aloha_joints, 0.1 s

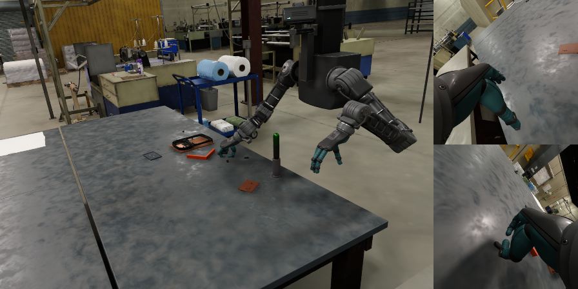R joints 23 25 -52 103 -12 -87 60, 525 -152 24, 8 -25 -97, 97 -22 13, 3, tips 18 34 104, 19 60 105, 7 44 71, -10 41 63. L joints -27 40 53 126 63 -87 -7, 353 529 226, 0 0 -100, -100 0 0, 96, tips 15 12 123, 21 -106 124, 4 -106 125, -13 -107 122. Torso joints 343. Base. Camera 1066 1469 772, -27 -89 -36, -95 32 -8
[-0.464, 0.704, 0.919, 2.194, 1.094, -1.514, -0.115, 1.00, 0.015, 0.012, 0.123, 0.021, -0.106, 0.124, 0.004, -0.106, 0.125, -0.013, -0.107, 0.122, 0.406, 0.438, -0.903, 1.794, -0.201, -1.527, 1.039, 0.04, 0.018, 0.034, 0.104, 0.019, 0.060, 0.105, 0.007, 0.044, 0.071, -0.010, 0.041, 0.063, 0.343, 0.000, 0.000, 0.000]

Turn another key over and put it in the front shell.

[-0.464, 0.703, 0.919, 2.195, 1.094, -1.514, -0.115, 1.00, 0.015, 0.012, 0.123, 0.021, -0.106, 0.124, 0.004, -0.106, 0.125, -0.013, -0.107, 0.122, 0.386, 0.398, -0.845, 1.779, -0.200, -1.582, 1.124, 0.08, 0.018, 0.028, 0.106, 0.018, 0.064, 0.108, 0.007, 0.044, 0.074, -0.010, 0.041, 0.066, 0.343, 0.000, 0.000, 0.000]
